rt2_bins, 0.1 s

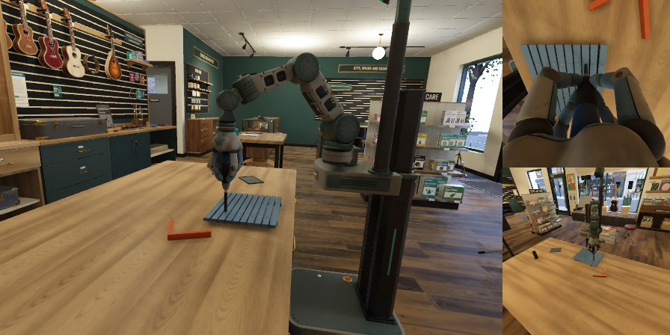R 509 332 165, 0 1 -100, 69 -73 0, 24, tips 0 -23 155, 21 0 155, 0 21 155, -22 0 156. Base. Camera 289 1224 398, 14 -97 -21, -99 -15 4

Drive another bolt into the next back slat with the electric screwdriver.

0 127 128 127 128 128 128 239 128 128 128 128 128 128 128 128 128 128 128 128 128 128 128
